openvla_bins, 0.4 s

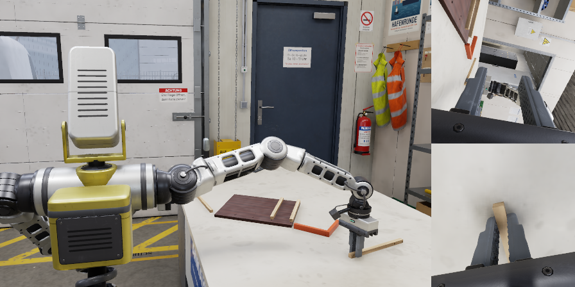R 441 340 1088, 0 98 18, -45 -16 88, 12. L -94 181 1279, 98 -3 20, 0 -99 -17, 40. Base. Camera 1301, 0 -98 -17

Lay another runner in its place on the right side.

106 130 124 128 128 128 0 128 128 128 128 128 128 92 128 128 128
